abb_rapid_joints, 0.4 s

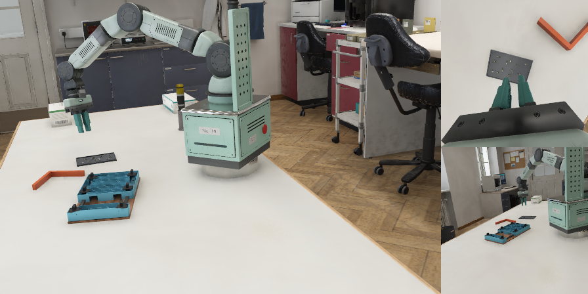R joints -5 62 11 68 -5 60 33, 563 103 887, -18 6 -98, 31 95 0, 19. Camera -783 1411 1347, 48 -83 -30, -87 -48 -6
MoveAbsJ [-5.3,62.0,11.3,67.5,-5.2,60.4,32.7], vmax, fine, tool0;
g_MoveTo 18.6;

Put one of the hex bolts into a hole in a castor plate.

MoveAbsJ [-3.0,68.1,11.9,56.5,-6.8,67.2,25.0], vmax, fine, tool0;
